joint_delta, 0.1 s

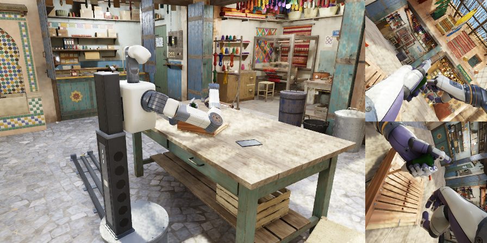R joints 62 23 -43 89 63 -75 -48, 659 -59 172, 50 -5 -87, 9 100 0, 1, tips 17 35 106, 18 59 108, 6 43 74, -10 40 66, -21 39 60. L joints 68 30 -103 109 132 77 21, 584 -13 199, 59 -78 23, -76 -63 -18, 0, tips 67 -94 79, 21 -44 86, 5 -36 78, -11 -32 73, -28 -42 76. Torso joints 591. Base. Camera -670 -1299 609, 62 73 -28, 76 -64 -1

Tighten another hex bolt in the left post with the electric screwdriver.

R500500500501500500500499t500501500i500500500m500500500r500500500l500500500 L497500499498499499500500t497499501i500501496m500499495r500499496l500500498 B500500500
